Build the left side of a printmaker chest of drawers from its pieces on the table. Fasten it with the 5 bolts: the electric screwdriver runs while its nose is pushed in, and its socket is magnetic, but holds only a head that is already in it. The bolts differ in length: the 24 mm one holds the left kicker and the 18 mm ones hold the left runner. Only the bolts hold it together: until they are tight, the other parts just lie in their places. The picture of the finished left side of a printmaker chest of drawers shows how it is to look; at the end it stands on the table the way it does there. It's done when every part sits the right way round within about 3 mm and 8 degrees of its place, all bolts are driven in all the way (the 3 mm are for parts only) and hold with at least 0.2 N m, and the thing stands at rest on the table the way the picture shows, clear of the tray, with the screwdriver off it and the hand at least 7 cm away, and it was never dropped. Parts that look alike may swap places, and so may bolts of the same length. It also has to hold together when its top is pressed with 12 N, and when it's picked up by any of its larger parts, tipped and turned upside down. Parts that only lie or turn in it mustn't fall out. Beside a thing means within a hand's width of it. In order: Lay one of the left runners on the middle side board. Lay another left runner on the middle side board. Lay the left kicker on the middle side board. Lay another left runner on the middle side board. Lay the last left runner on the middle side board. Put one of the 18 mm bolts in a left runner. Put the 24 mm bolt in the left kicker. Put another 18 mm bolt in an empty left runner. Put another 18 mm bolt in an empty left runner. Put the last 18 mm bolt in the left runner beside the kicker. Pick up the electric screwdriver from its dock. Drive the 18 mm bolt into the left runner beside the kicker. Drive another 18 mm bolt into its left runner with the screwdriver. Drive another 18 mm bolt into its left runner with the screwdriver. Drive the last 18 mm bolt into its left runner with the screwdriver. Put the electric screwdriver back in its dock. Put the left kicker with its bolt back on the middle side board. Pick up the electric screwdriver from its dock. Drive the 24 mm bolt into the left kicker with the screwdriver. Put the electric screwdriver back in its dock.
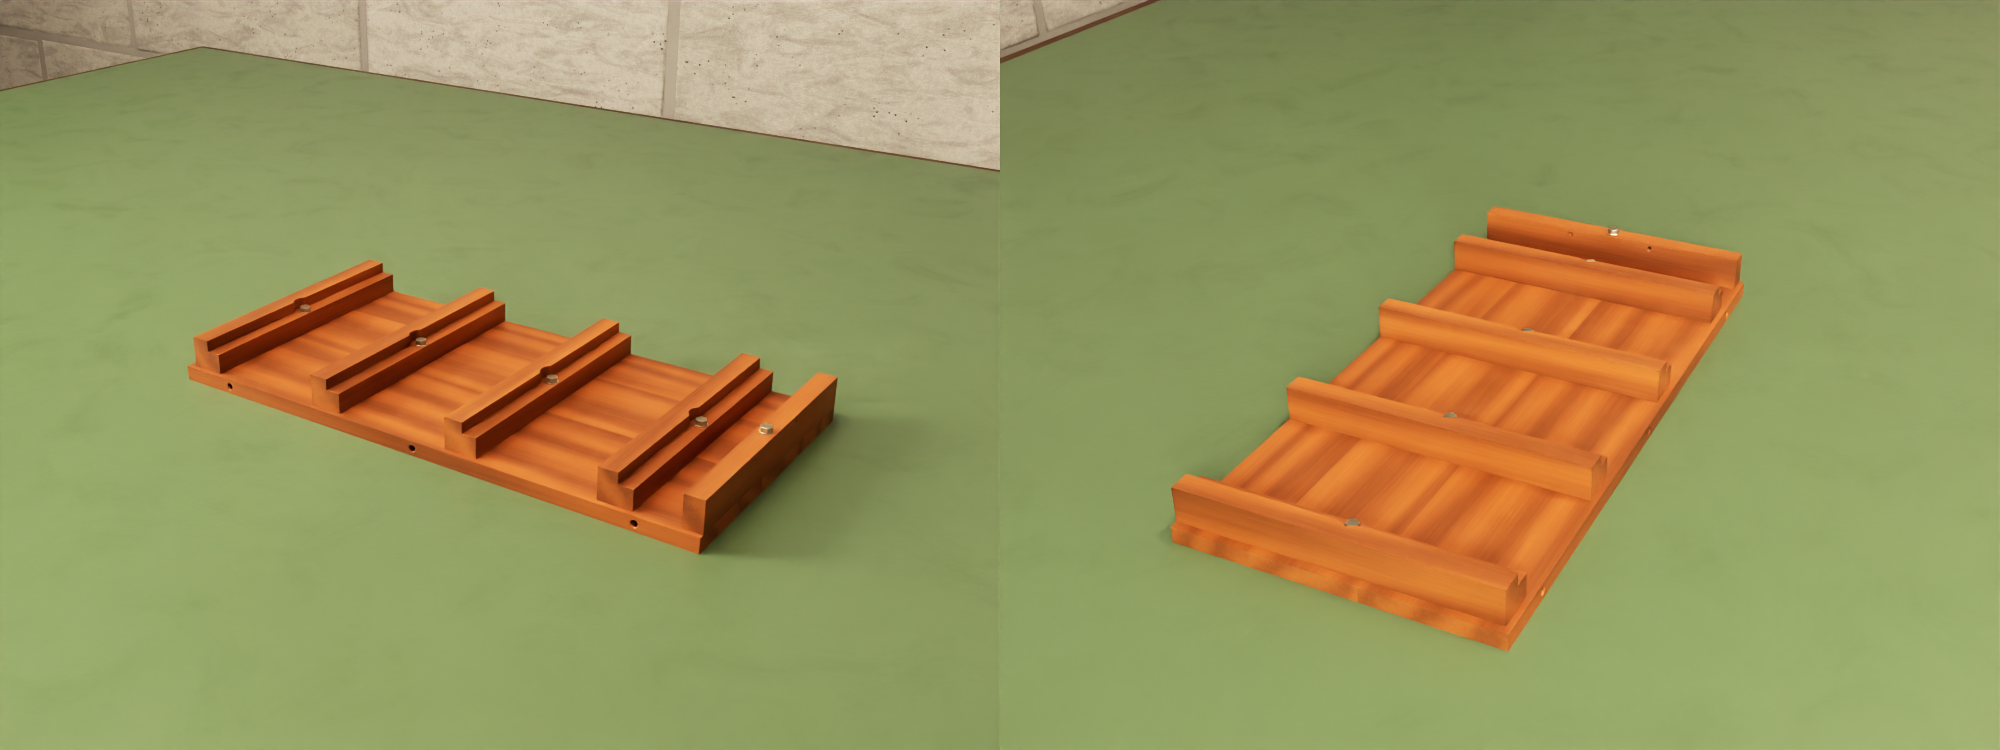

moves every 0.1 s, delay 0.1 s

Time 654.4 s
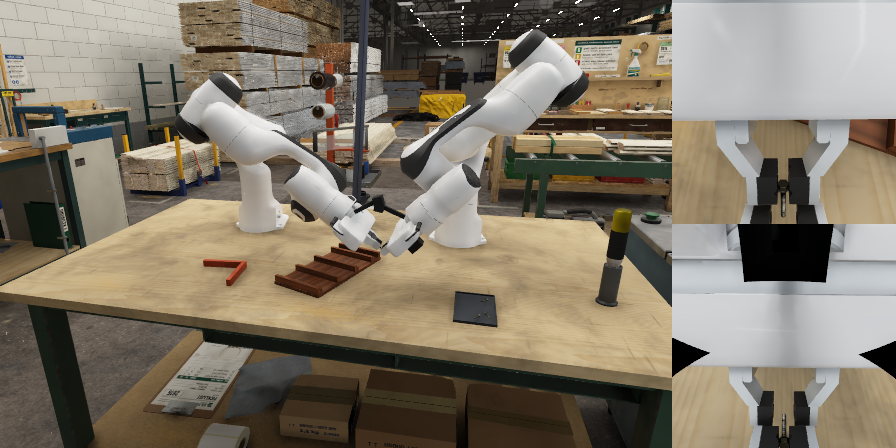C518 R528602525577561480476499403006e411517580 L530606525432571518525500597012e637495557

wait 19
L501500500
L504501499
L509501498
L515502497
R500500503501500501500 L519503496502498499503
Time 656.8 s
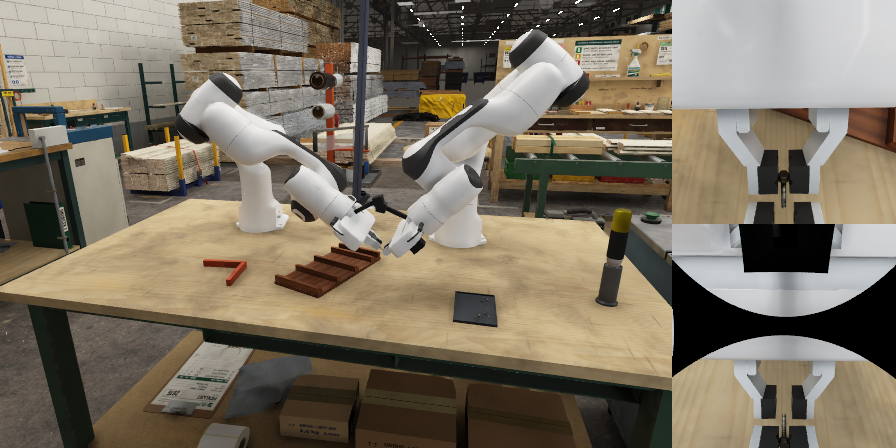C518 R528602525577561480476499403006e411517580 L533606524432571518526500597012e639495559

R500501508501500502500 L521503494505495498500
R498503518501500506500 L520503493509490495500
R494506531503500511500 L519503491514483491495
R492506542504500515500 L517502491518477488500
R491506548504500518500 L516502490520474487500
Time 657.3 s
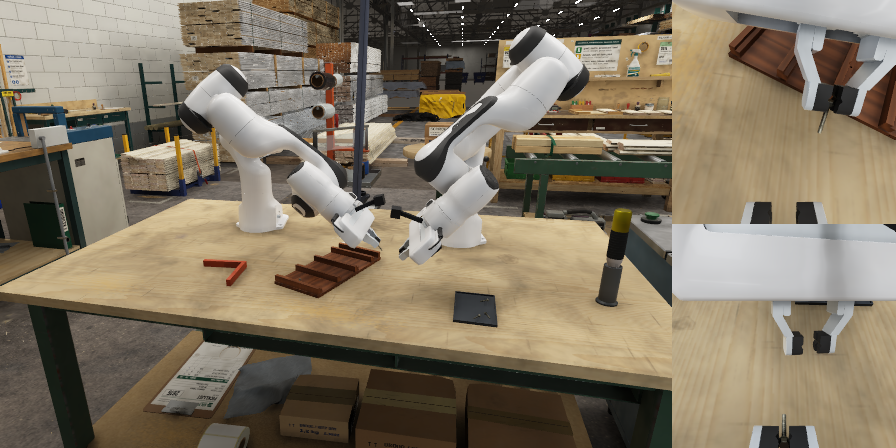C518 R527604535570569482475500403006e419504586 L543608521436575517505482598014e636489564

R490508552504500520500 L516502490520472487500
R489510553505500521500 L517502491519472487500
R488510554505500521500 L516502492518471487500
R488509555505500521500 L516502493517471487500
R489509552504501519500 L516502493516470487500
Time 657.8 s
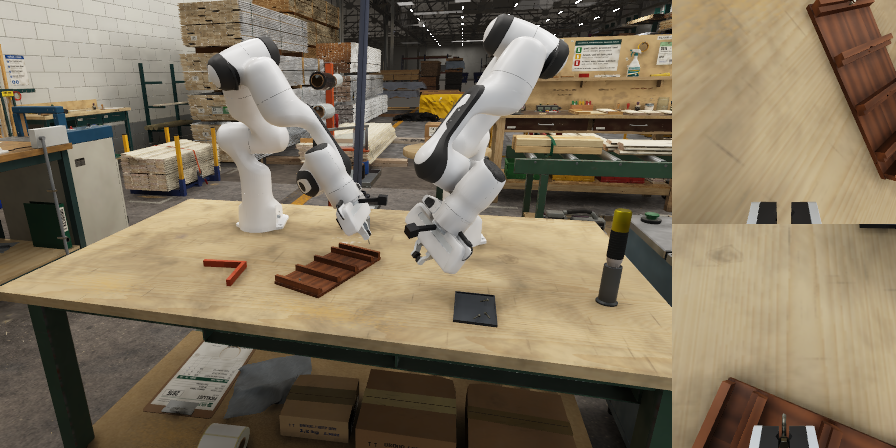C518 R522609563543590489475500403006e441482608 L552609516446583514450455574008e620479569

R490511545503501517500 L516503493515470487500
R492513534503500514500 L516503493514469487500
R495515521502500509500 L518503492514469487500
R497514511501500505500 L518503492513468488500
R499510505 L517504493512467488500
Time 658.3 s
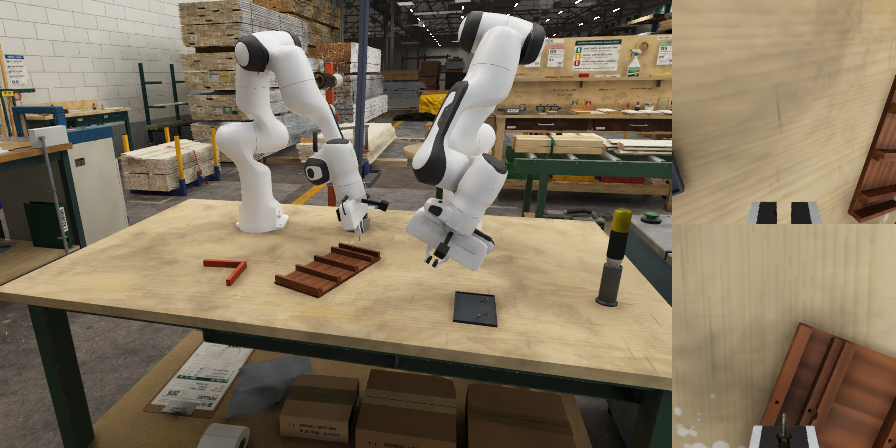C518 R518615581521598494474500404006e453478619 L561611512459591511411458519008e608475572

R501504502 L517504493510467489500
L518505492509467489500
L518505492509466489500
L517505493508466489500
L517505493507466490500
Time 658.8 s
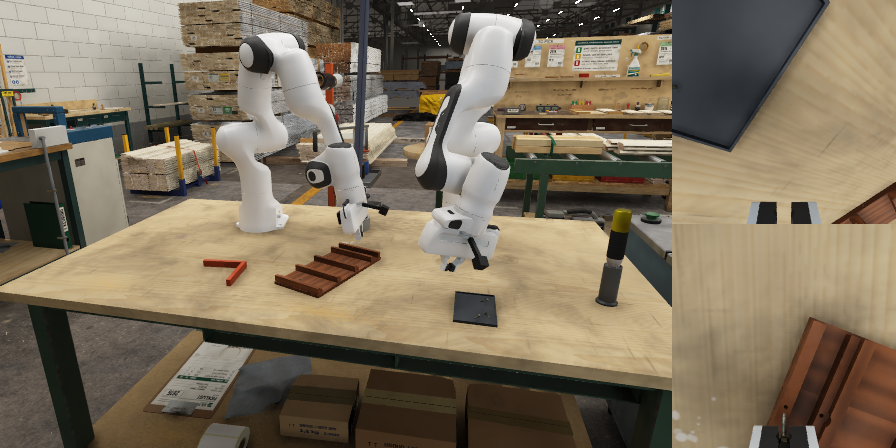C518 R518617582520598494474500403006e454479619 L570613508473596507413479455008e603475572

L517505492506465490500
L517504491505465490500
L516504492504465491500
L516505492502465491500
L516506491501464491500
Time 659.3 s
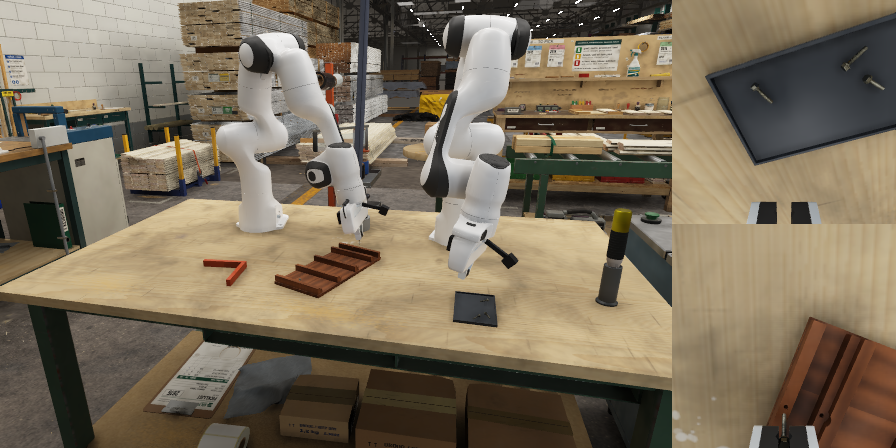C518 R518617582520598494474500403006e454479619 L579615503487599504458498409008e599476570

L516506492500466492500
L515506494500469493500
L511504495500476494500
L507503497499485496500
L504501499499493498500
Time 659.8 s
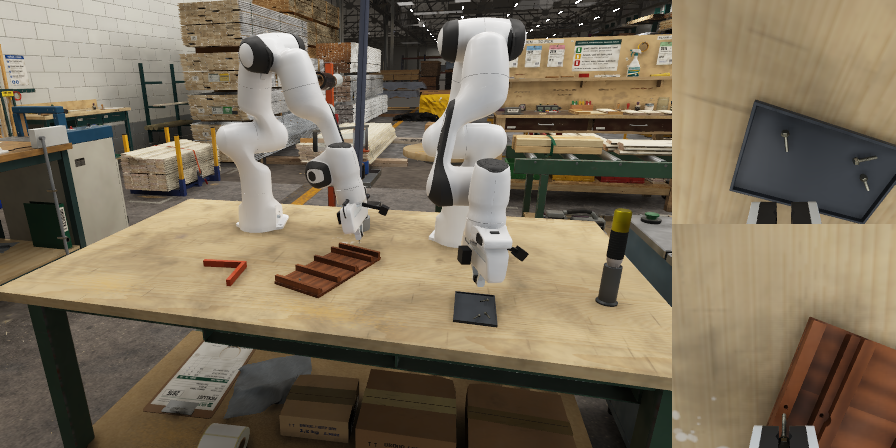C518 R518617582520598494474500403006e454479619 L586618500498600501508501400008e596477568

hold
hold
L499500500500500500500
hold
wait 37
R500502499
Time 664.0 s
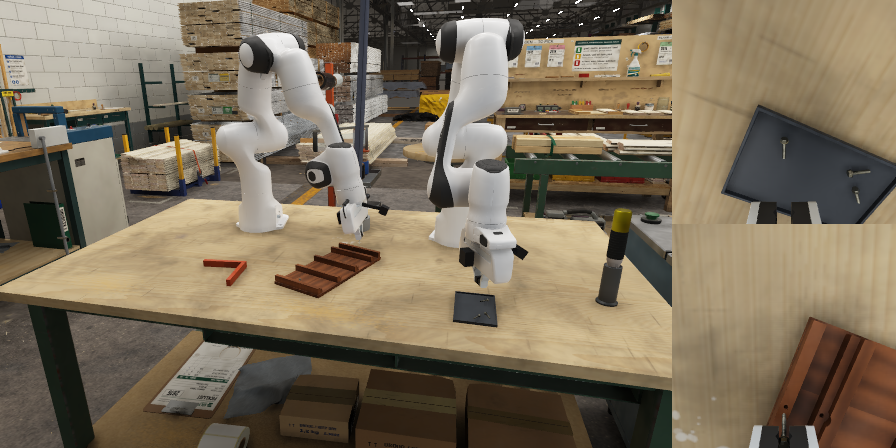C518 R518617582520598494474500403006e454479619 L587618499500600500515500401008e595477567

R500503499
R500504500
R500503500
hold
R500502499
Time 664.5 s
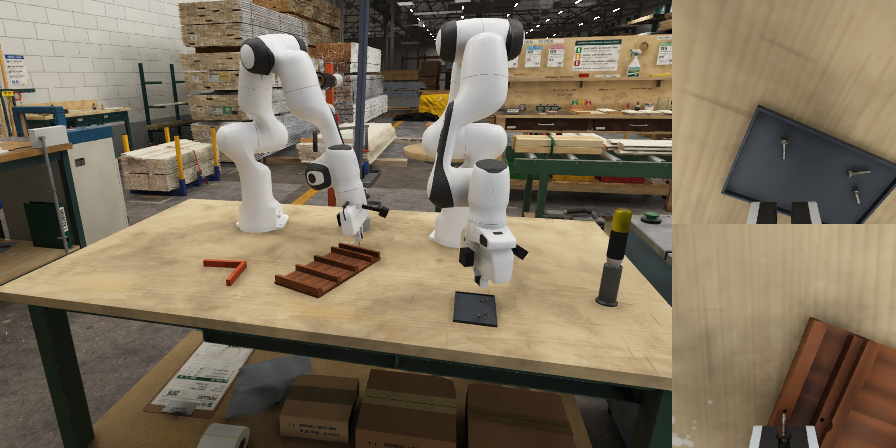C518 R518619581520598494474500403006e455480618 L587618499500600500515500401008e595477567

R500502500
R500502500
R500501500
hold
R500501500
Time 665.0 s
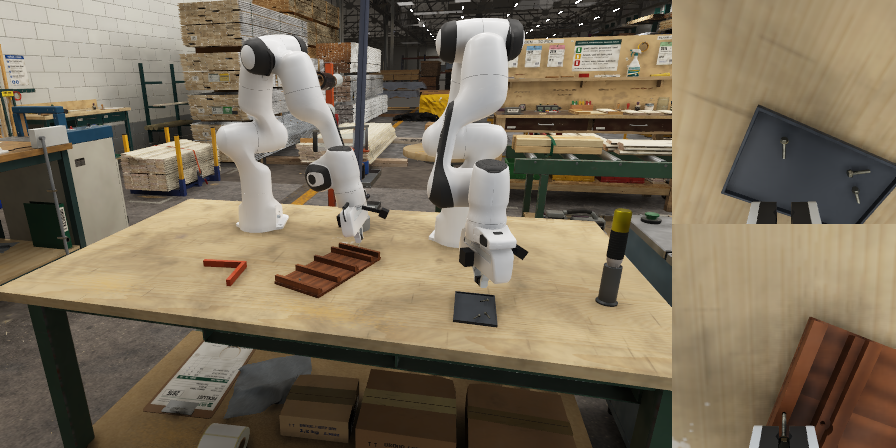C518 R518620581520598494474500403006e455480617 L587618499500600500515500401008e595477567

R500502500
hold
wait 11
R500501501
R500503501
R500504500
